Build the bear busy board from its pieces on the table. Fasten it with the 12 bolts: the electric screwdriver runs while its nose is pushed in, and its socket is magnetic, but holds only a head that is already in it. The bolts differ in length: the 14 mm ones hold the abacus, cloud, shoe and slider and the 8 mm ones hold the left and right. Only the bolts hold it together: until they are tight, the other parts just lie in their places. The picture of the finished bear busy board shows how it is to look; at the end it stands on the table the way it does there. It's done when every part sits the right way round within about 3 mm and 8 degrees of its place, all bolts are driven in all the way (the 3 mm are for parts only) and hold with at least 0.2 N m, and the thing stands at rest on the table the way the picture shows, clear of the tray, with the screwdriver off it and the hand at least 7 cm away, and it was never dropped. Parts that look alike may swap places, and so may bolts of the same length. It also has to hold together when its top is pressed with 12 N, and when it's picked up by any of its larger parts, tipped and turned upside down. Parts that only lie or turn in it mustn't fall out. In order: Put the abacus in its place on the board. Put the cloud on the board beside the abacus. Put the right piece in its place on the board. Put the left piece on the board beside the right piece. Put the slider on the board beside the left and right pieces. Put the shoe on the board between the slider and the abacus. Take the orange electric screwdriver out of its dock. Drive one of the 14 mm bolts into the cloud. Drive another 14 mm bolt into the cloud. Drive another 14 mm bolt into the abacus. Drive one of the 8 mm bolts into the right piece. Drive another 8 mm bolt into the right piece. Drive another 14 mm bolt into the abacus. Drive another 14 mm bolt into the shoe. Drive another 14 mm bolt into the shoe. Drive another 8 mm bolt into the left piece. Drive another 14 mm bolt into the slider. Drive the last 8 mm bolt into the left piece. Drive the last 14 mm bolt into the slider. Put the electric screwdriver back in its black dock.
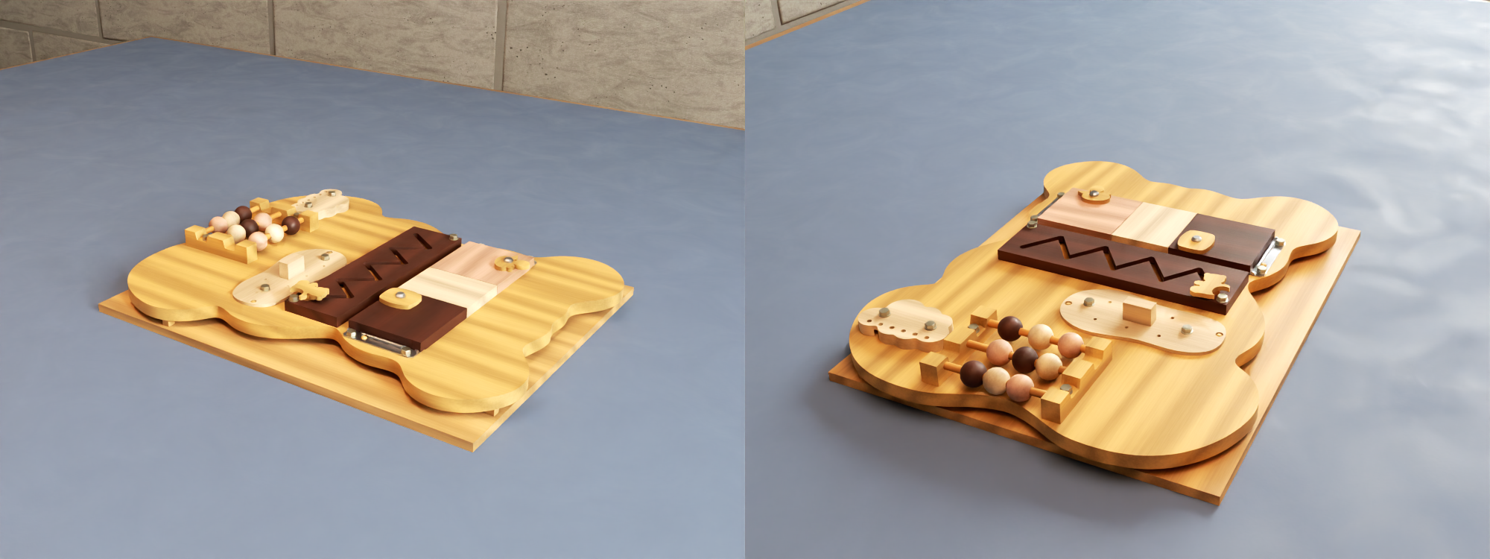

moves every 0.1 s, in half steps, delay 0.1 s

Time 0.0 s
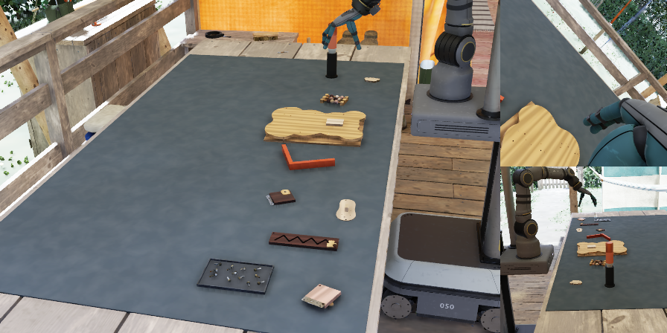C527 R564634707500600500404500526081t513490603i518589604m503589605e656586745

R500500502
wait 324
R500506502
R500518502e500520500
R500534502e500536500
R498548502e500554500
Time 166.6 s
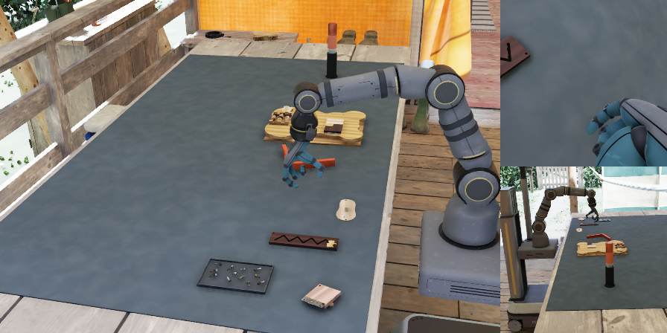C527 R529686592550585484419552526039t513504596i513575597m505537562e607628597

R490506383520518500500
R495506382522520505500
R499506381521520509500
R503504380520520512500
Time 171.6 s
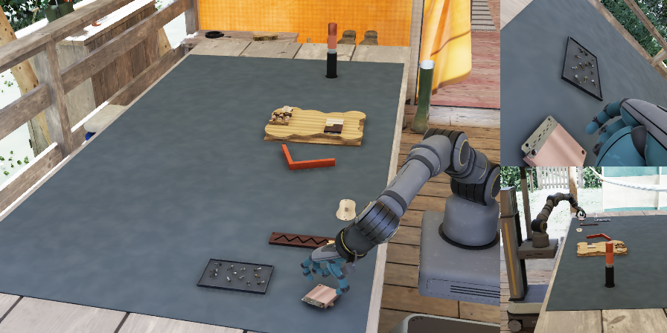C527 R531700507500600500426500567039t513504596i513575597m505537563e599648555

R498524498
R500518500
R500512502
hold
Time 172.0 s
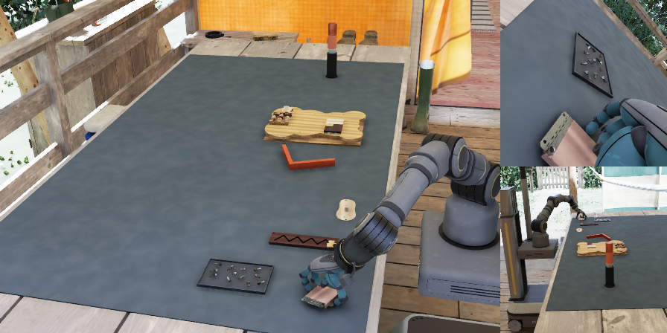C527 R530704506500600500426500567039t513504596i513575597m505537563e598650554

hold
R500504502
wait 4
Rt499501500i499499500
R500502502t500505495i500495494
hold
Rt500505496i500495496
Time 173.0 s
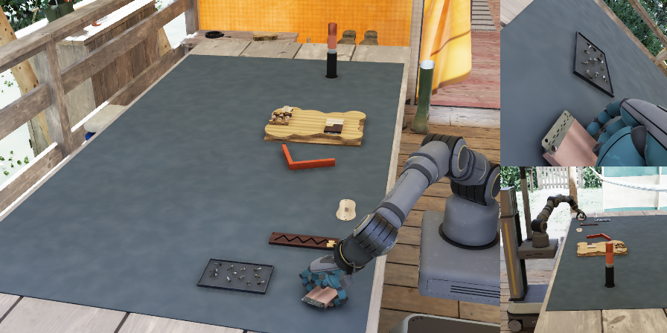C527 R530705506500600500426500567035t513507594i513571594m505537563e598650554

R500496502t500500502i500499501
Rt500502503i501497502m500500498
Ri501496501m500500497
Rt500504500
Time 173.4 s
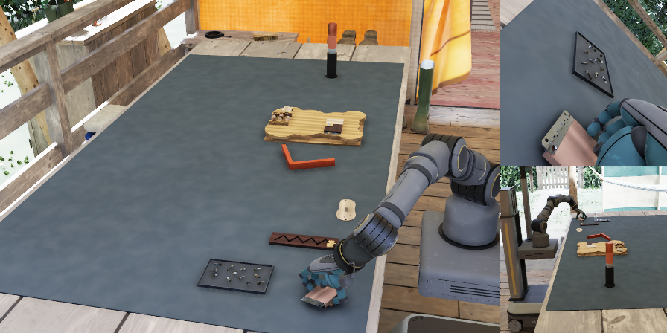C527 R530704506500600500426500567033t513508594i513570593m505537561e598650554

Rm500500497
hold
Rm500500497
hold
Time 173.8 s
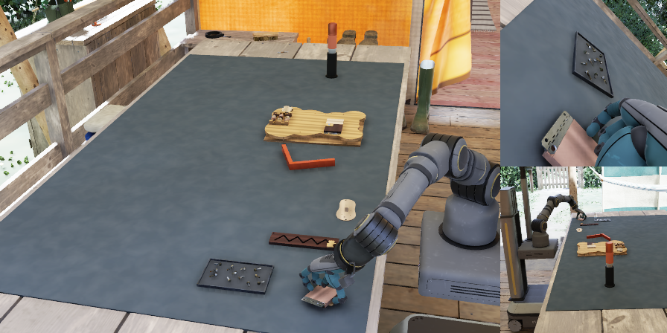C527 R530704506500600500426500567032t513508594i513569593m505537558e598650554

Rt500504500i500496500m500500497
hold
Rm500500498
Rm500500498
Rm500501498
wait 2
R500502502500500500500
hold
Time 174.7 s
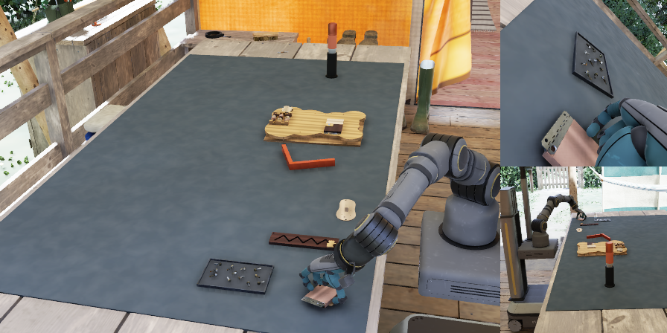C527 R530704506500600500426500567032t513508594i513569593m505538553e598650554

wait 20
R500500502
R500498502
R500496502
R500492502
R500486502
R499478504
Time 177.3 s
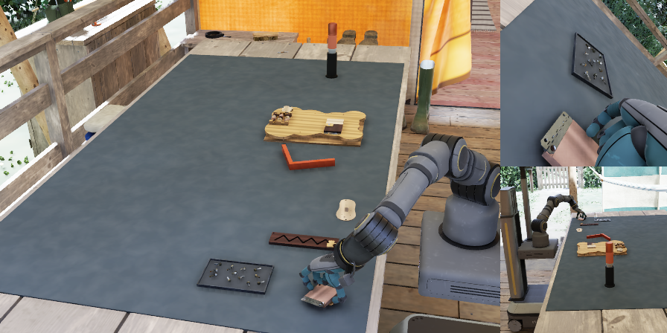C527 R530704506500600500426500567032t513509594i513569593m505538553e598650554

R499470504i501496499
R498464508
R499462516
R497466532
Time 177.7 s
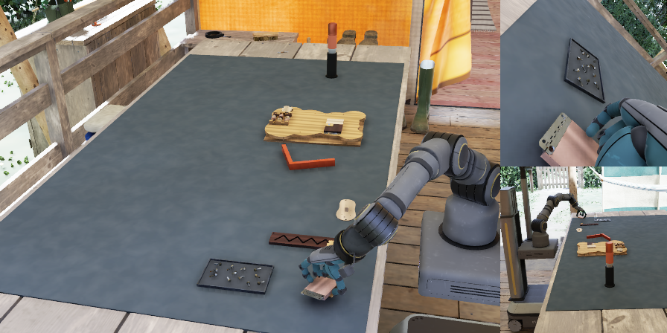C527 R530698507500600500426500567032t513509594i513569593m505538553e598649554

R494474548
R490482567
R488488583
R486494595
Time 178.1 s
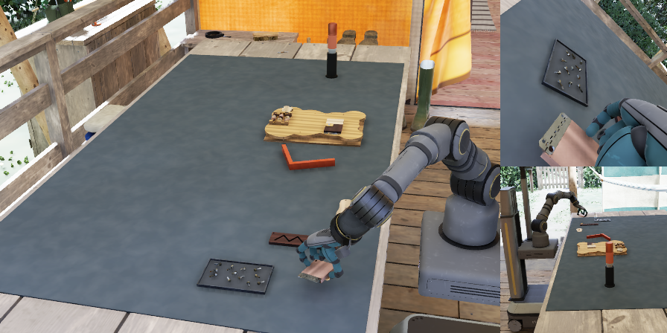C527 R529694516500600500426500567032t513509594i513569593m505538553e600643559

R487498599
R486500601
R486500603
R486500603500502498500
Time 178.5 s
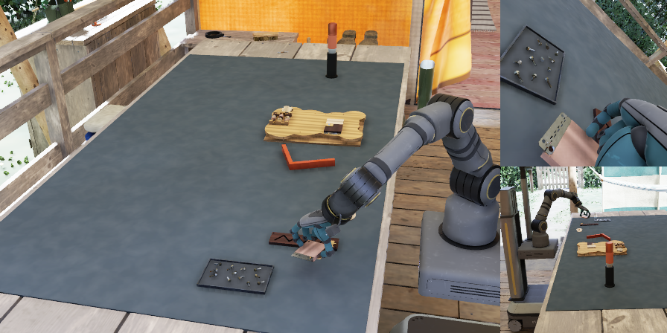C527 R526694534499600500426500567032t513509594i513569593m505538553e604634570

R484500601
R484500601
R484500601
R484502603
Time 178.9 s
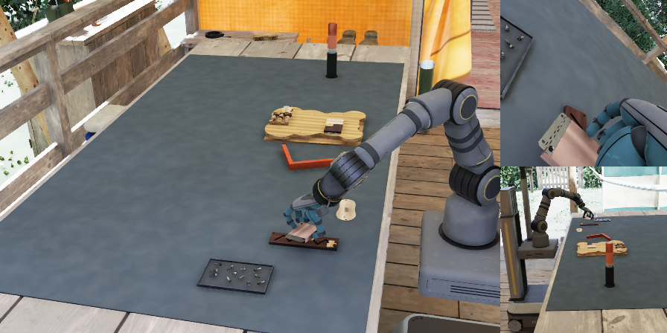C527 R524694552500600500426500568032t513509594i513569593m505538553e608630578

R484502603
R484500603502502500500
R484500603
R484500603
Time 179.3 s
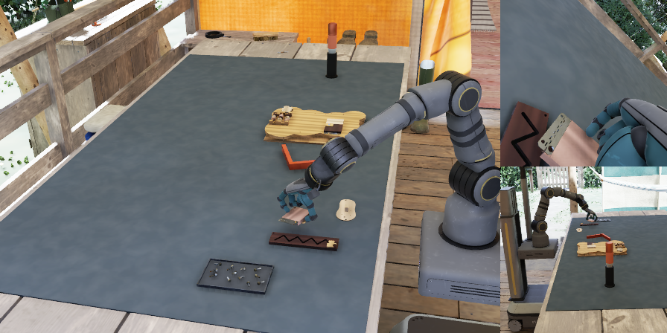C527 R521694570500600500427500568032t513509594i513569593m505538553e611627584

R486502603
R487502599
R486504595
R488510583
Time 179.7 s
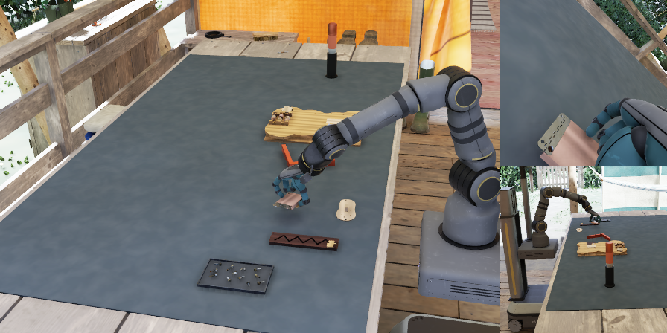C527 R518695588500600500427500568032t513509594i513569593m505538553e612626588

R491516570
R494522548
R495526532500502500500
R497530516
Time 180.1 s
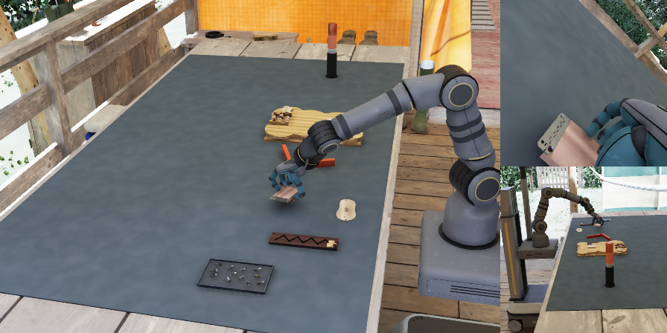C527 R517698600500600500427500569032t513509594i513569593m505538553e612626590

R498530508
R500526502
R500522500
hold
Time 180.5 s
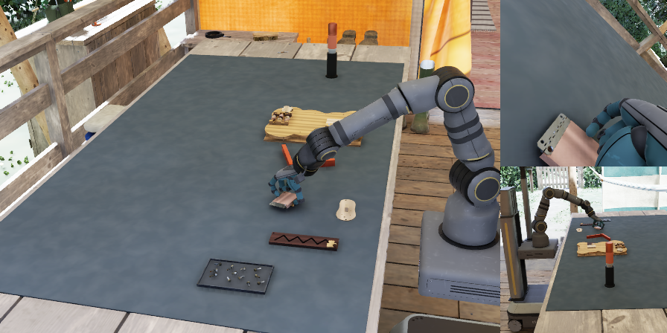C527 R516703601500600500428500569032t513509594i513569593m505538553e610627590

hold
R500502502
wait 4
Rt501504500i500497500
Rt500502500i500499500
Rt499500500i500500501
R500500500t500499501i500501501
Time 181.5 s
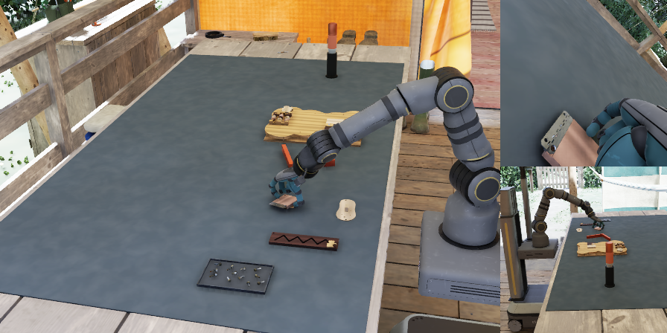C527 R516704601500600501428500569033t513508594i513569593m505538553e609627590

R500498502t500499502
R500492502t500500501i500501501
R500486502t499499502i500502503
R500468500t500494507i500507509m500499502
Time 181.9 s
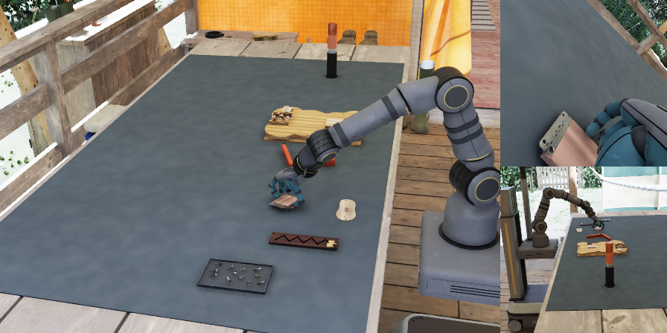C527 R516704601500600501428500569035t513507596i513570594m505538553e609627590

R500448500t501496505i500507507m500500505
R500430500t501496503i500505504m500500505
R500420500t500498500m500500505
R500434500m500499504
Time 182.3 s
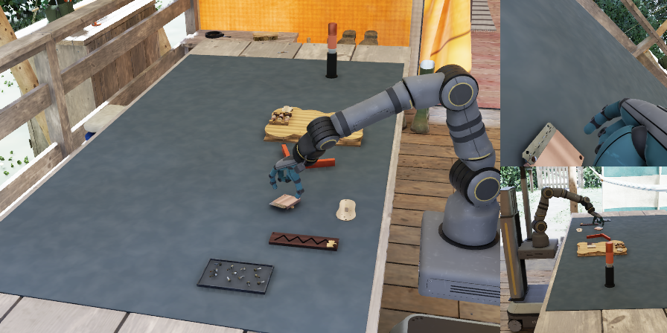C527 R516694601500600500428500569043t513502601i513578602m505538558e612626591

Rm500499504
R500488502
hold
hold
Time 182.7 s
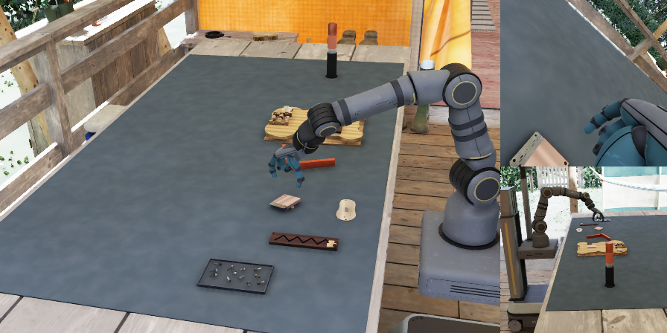C527 R516687601500600500428500569044t513500601i513578602m505537562e614625591

hold
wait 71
B506498500
B519494500
B533489500
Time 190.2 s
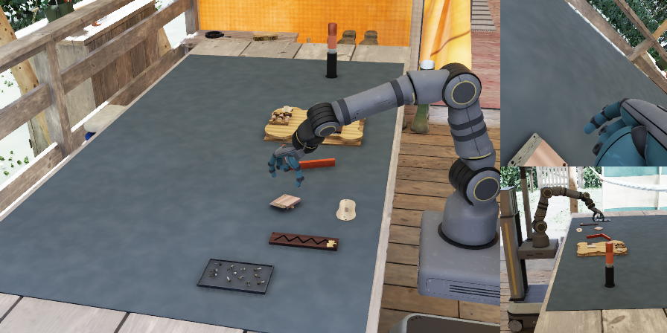C527 R515687602500600501428500569044t513500601i513578602m505537562e613625592

B540487500
B538488501
B527492501
hold
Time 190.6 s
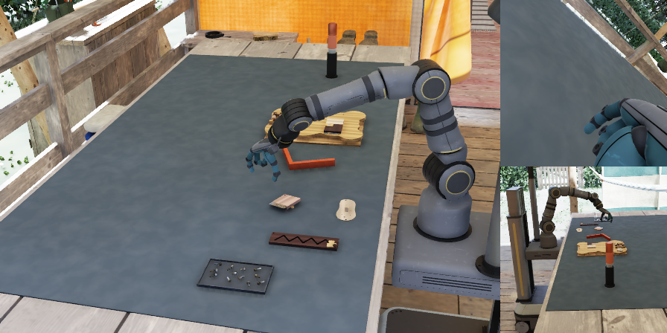C527 R500688611500600500428500569044t513500601i513578602m505537562e599625600

hold
hold
hold
hold
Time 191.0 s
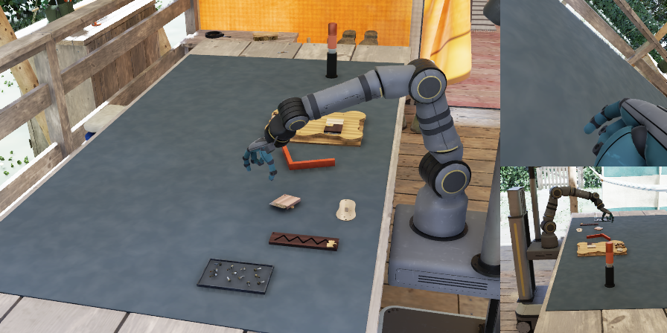C527 R500687611500600500428500569044t513500601i513578602m505537562e597625602

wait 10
Ri500501500
Rt500498501i499503501
Rt500495502i499507502
Rt500491502i500508502
Rt501492501i501506501
Rt500496500i501503500
